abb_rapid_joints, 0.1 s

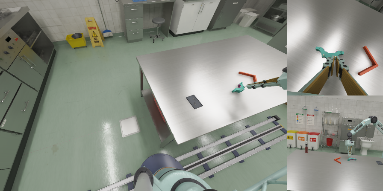R joints 17 51 81 39 50 59, 970 -124 66, 21 43 -88, 96 -24 11, 6. Torso joints 8. Base. Head 38 56. Camera 36 254 666, 44 35 -83, 62 -79 0
MoveAbsJ [17.2,51.3,81.3,39.0,50.0,59.2], vmax, fine, tool0;
g_MoveTo 5.6;
Set_torso [8.4];
Set_base [0.0,0.0,0.0];
Set_head [38.1,55.8];

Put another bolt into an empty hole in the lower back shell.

MoveAbsJ [17.0,51.3,82.0,39.3,48.8,58.5], vmax, fine, tool0;
g_MoveTo 0.0;
Set_base [-0.1,0.1,0.0];
